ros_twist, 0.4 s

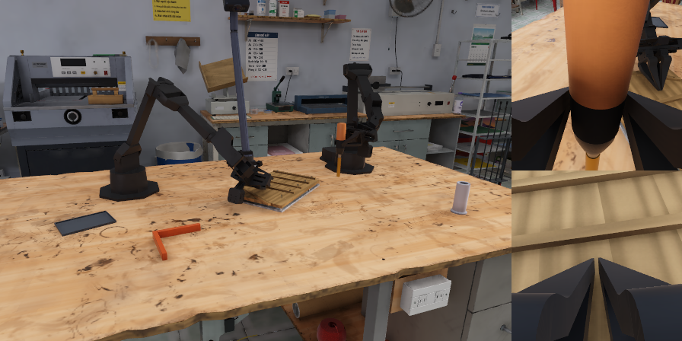R 281 -30 796, -41 62 -67, 84 54 -1, 3. L 354 222 952, 28 -90 -32, -95 -30 1, 30. Camera 1417 -471 1230, -90 33 -29, 34 94 1

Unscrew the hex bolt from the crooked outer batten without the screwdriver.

right_twist: {linear: {x: 0.000, y: 0.000, z: 0.000}, angular: {x: 0.00, y: 0.00, z: 0.00}}
right_gripper: {position: 0.003}
left_twist: {linear: {x: 0.036, y: 0.207, z: 0.006}, angular: {x: 0.00, y: -0.03, z: 0.43}}
left_gripper: {position: 0.020}
